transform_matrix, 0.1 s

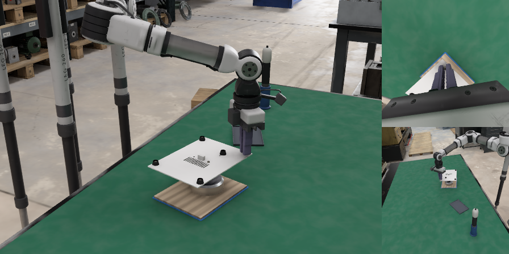R 750 -183 115, 1 1 -100, 73 -68 0, 6. Base. Camera 1153 -1236 670, -43 81 -40, 88 47 -1
matrix: 0.684 0.729 0.005 0.750 0.729 -0.684 0.005 -0.183 0.007 0.000 -1.000 0.115; gripper: 0.006
base: 0.000 0.000 0.000

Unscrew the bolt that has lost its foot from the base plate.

matrix: 0.245 0.970 0.000 0.751 0.970 -0.245 -0.001 -0.183 -0.001 0.001 -1.000 0.115; gripper: 0.000
